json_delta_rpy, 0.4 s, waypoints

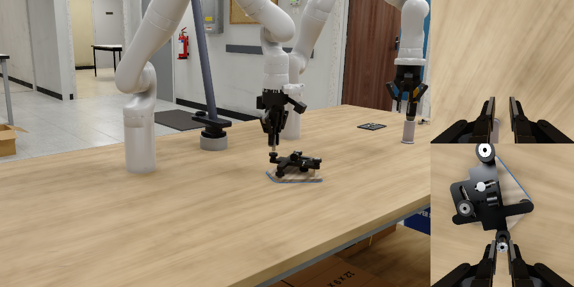R 336 -34 871, 0 1 -100, 26 -97 -1, 15. L 459 456 931, 0 0 -100, -87 -50 0, 20. Camera 1216 -934 1189, -76 59 -26, 61 79 0

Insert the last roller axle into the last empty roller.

{"right": {"position": {"x": -0.1, "y": -0.9, "z": -6.1}, "grip": 0.00}}
